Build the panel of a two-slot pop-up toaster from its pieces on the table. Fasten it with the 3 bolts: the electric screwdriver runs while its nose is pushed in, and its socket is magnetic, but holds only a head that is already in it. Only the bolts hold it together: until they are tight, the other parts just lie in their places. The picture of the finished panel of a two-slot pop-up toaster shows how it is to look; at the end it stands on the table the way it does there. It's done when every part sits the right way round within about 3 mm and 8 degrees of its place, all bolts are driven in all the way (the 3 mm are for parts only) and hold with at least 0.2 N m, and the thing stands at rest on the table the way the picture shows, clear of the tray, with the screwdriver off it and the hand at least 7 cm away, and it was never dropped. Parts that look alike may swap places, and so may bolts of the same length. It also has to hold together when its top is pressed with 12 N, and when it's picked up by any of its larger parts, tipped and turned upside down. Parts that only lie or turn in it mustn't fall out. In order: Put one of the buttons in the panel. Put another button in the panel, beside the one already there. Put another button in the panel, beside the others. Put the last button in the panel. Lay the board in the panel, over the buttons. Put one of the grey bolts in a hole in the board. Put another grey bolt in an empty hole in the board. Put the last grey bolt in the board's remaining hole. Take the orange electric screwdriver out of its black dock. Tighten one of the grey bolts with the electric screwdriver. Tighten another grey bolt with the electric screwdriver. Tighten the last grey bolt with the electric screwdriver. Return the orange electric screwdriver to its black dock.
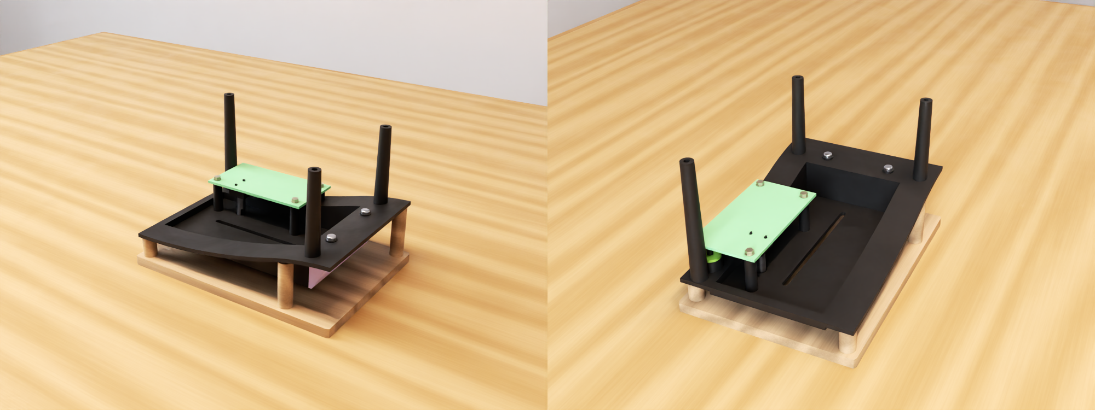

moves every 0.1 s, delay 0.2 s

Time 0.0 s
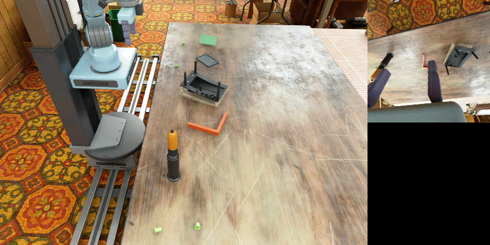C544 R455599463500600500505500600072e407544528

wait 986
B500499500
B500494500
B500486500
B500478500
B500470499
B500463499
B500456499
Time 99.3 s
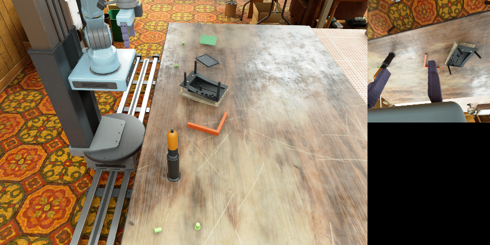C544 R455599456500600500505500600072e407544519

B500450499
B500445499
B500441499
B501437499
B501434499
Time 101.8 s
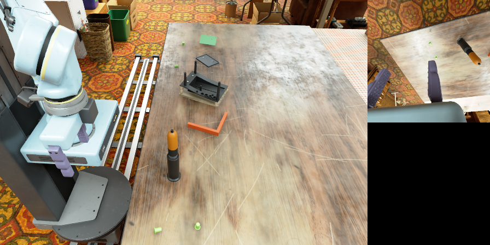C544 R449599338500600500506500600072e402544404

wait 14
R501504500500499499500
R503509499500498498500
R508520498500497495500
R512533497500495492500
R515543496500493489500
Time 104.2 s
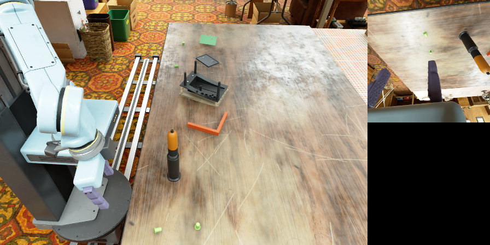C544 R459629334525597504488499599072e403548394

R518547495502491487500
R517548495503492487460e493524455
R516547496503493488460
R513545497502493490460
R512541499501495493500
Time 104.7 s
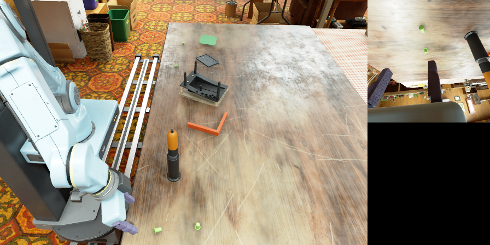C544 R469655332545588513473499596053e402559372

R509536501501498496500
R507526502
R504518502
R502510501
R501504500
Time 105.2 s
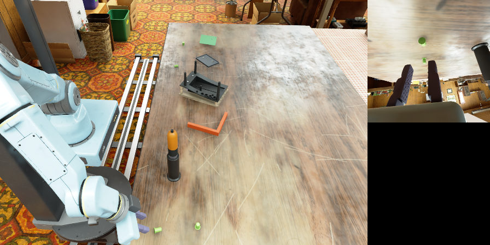C544 R473672332550585517468500595028e402570359

hold
hold
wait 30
R501502500
R502507501
R504515501
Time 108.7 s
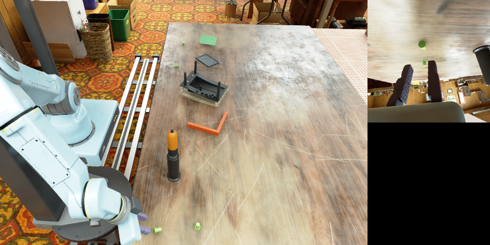C544 R474673332550585517469500595028e403571358

R506522501
R507524501
R507522502
R506516502
R505510501500500500488
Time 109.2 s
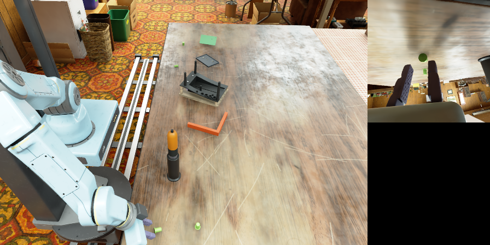C544 R477684333550585517468500595028e406578352

R503505500
hold
hold
R500500500500500500495
hold
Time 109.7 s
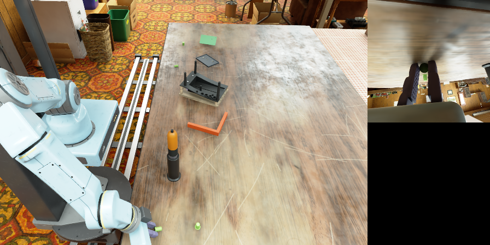C544 R478687333550585517468500595016e407581350

R500500500500500500494
hold
hold
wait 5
Re488506493
hold
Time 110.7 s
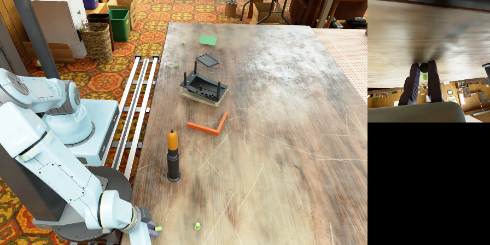C544 R478687333550585517468500595015e407581350

hold
hold
hold
hold
hold
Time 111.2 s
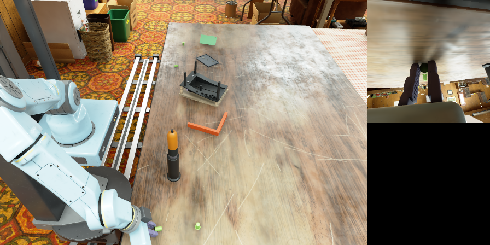C544 R478687333550585517468500595015e404582349

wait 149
R500498500
R500492500
R500484501
R500472503500501500500
R502464508499502502500
R505458516498504504500
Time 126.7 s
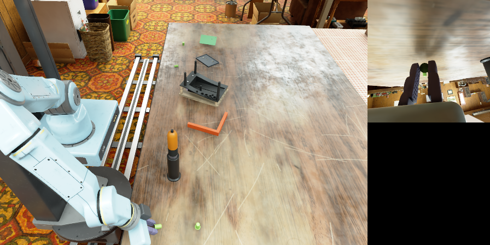C544 R478679334550585517469500595015e403577352

R508457523499507506500
R508456526499508507500
R509456527498508507500
R509457526498508507500
R509457527499508508500
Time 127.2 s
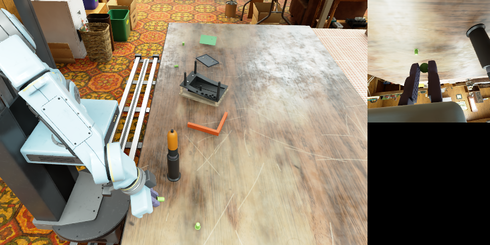C544 R482656345543590508481500598015e409557377

R508457529500508508500
R508457529499507508500
R508458527499507507500
R508459526500508507500
R507458526500508508500
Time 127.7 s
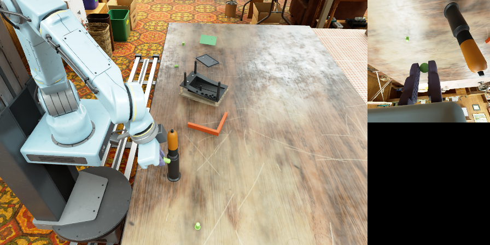C544 R486632361531595501496501600015e411546402

R508458527500508508500
R510460531501509509500
R512466535502510510500
R513473540502511511500
R513481543502513512500
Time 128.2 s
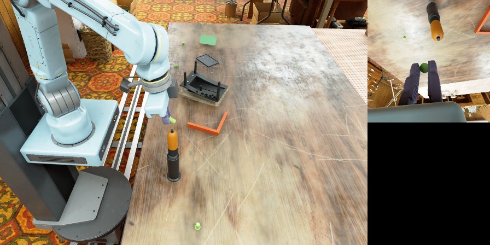C544 R491610377515599498513500599015e411544413

R514489545503514512500
R516494548504514513500
R516498550505514513500
R516501551506515512500
R516501552507515512500
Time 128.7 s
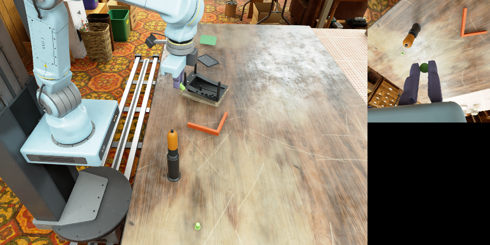C544 R498604403492600502539501592015e422547415

R517501552507515512500
R517503550508515512500
R516507548509515511500
R515515548509514510500
R514523547509514509500e525515502
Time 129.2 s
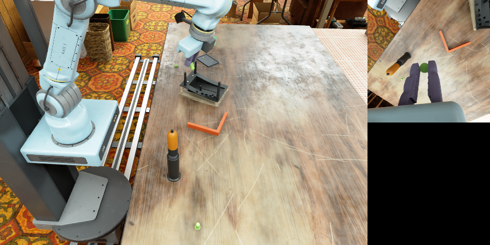C544 R506605431473594520563501577015e439554417

R514531544509513508500
R513535539509512507500
R513536537508511506500
R512536534507510505500
R509536532508510504500
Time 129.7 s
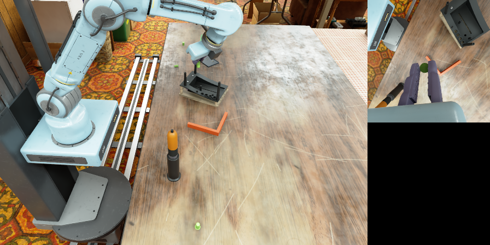C544 R514621454466585541579502561015e452562420

R507538532508511504500
R508540531508511503500
R509541532508510503500
R510540533508510503500
R510540533508510503500
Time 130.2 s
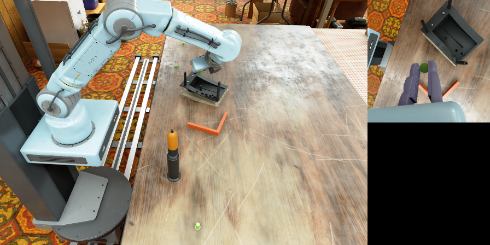C544 R518642472469575558589502545015e462570423

R509539530508509502500
R506538524506508501500
R503536513503505500500
R501533503
R501525498
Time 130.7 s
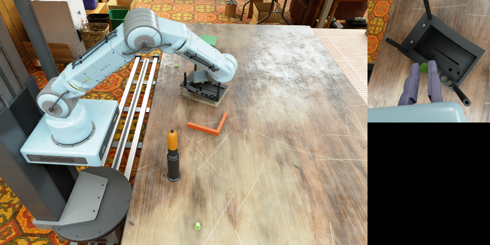C544 R521662487474567570595502532015e472582426

R500515497
R500507498500500500500
hold
hold
hold
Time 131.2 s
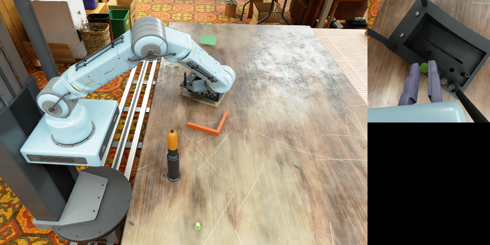C544 R522670486475566570595502532015e475586426

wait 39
R500502499
R500504499499500499500
R500505498
R500505499499500499500
R500505499
R499505500
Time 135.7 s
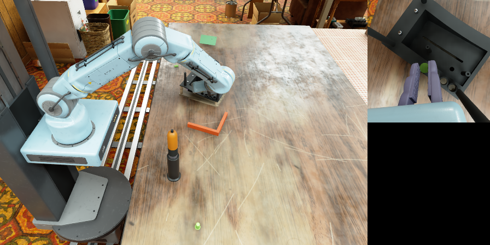C544 R522672485476567570595501532015e475586426

R500505500
R500506500
R500506500
R500505500
R500505500
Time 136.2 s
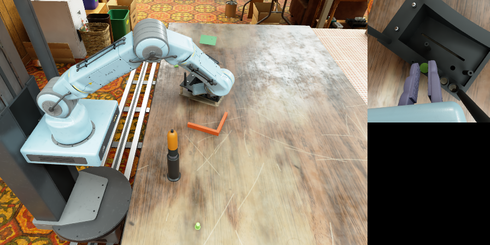C544 R522675485476568570595501532015e476588426

R500504500
R500502500
hold
hold
hold
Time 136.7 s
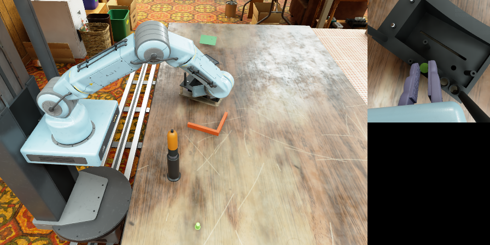C544 R522677485476568570595501532015e477589426

Re499498506
hold
hold
hold
hold
hold
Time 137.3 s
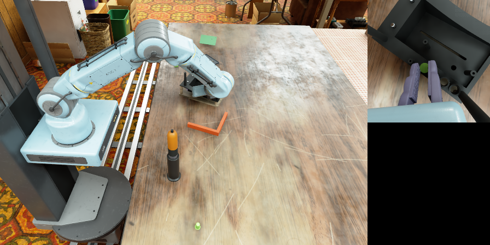C544 R522677485476568570595501532015e476588427

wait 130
R500500500500500500514
R500500500500500500504
hold
R500496499
R501491498
R500480495
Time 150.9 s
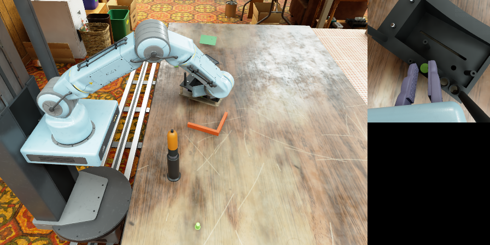C544 R522676485476568570595501532019e476588427

R499469491
R496459489
R495454489
R494451488
R493452487
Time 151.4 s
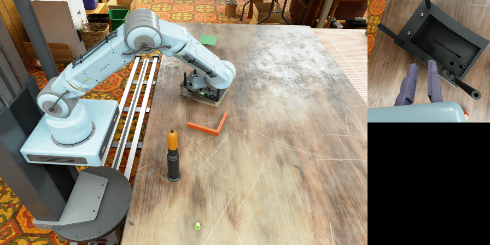C544 R520658480476568570595501532019e468577425

R492453488
R492453488
R491451487
R490451487
R491453487
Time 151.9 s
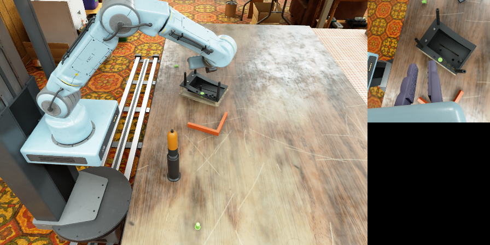C544 R516632473476568570595501532019e455564423

R494460488
R497472490
R498483494
R499493498
hold
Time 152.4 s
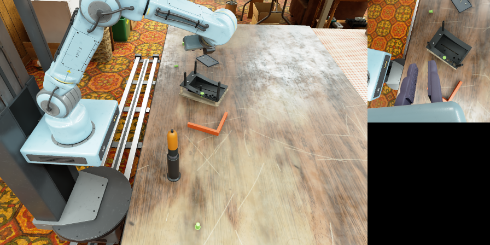C544 R513613468476568570595501532019e447558421

hold
R500500500
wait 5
R500500499499500500500
R498501497498498497500
R496501494497495494500
R494502490495492491500
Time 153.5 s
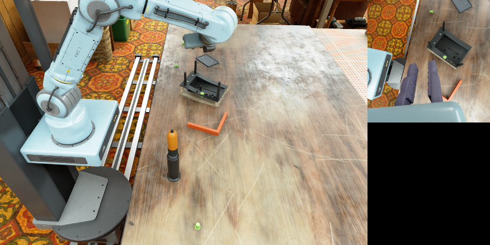C544 R513613467476569568594500533019e446558421

R493502486493489487500e487491505
R490501482491486485500
R488500478490483484500e480488508
R488500474488481483500
R487498472487479483500e476487508
